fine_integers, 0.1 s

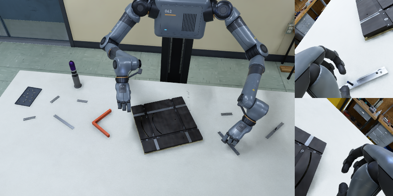R 570 -229 144, 1 0 -100, 99 16 1, 9, tips 17 28 107, 26 65 109, 6 44 75, -13 40 67. L 630 301 30, -1 0 -100, -70 71 0, 12, tips 18 -27 108, 26 -66 109, 6 -44 75, -13 -40 67. Base. Camera 1376 -25 1087, -68 -9 -73, -12 99 0
56998,-22874,14356,20394,23853,80,933,1735,2849,10740,2561,6501,10888,560,4363,7513,-1310,4019,6682,62972,30111,3003,11859,-29028,-21,1210,1755,-2658,10790,2573,-6627,10879,560,-4409,7462,-1311,-4032,6660,0,0,0

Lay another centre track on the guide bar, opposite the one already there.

56983,-22881,14325,20394,23854,79,945,1735,2889,10658,2552,6516,10895,560,4364,7525,-1310,4011,6727,62997,30012,2525,11856,-29032,-23,1257,1746,-2571,10708,2584,-6583,10871,560,-4406,7424,-1317,-4044,6625,0,2,0
